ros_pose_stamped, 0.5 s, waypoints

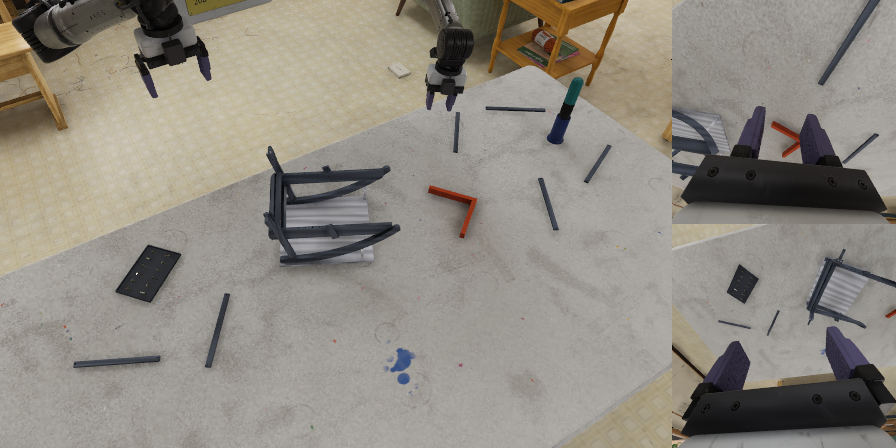R 587 -265 489, 1 0 -100, 0 100 0, 94. L 589 389 174, -1 -12 -99, 50 86 -10, 44. Base. Camera 1464 -414 1064, -56 30 -77, 50 87 -2
right_pose: {position: {x: 0.5872, y: -0.2653, z: 0.4890}, orientation: {x: 0.002, y: 1.000, z: -0.001, w: 0.003}}
right_gripper: {position: 0.0940}
left_pose: {position: {x: 0.5893, y: 0.3892, z: 0.1743}, orientation: {x: 0.258, y: 0.964, z: -0.056, w: 0.012}}
left_gripper: {position: 0.0442}
base: {forward: 0.0000, left: 0.0000, turn_left: 0.000}

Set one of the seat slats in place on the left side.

right_pose: {position: {x: 0.5873, y: -0.2654, z: 0.4892}, orientation: {x: 0.002, y: 1.000, z: -0.001, w: 0.003}}
left_pose: {position: {x: 0.5685, y: 0.4773, z: 0.1083}, orientation: {x: 0.326, y: 0.945, z: -0.013, w: 0.005}}
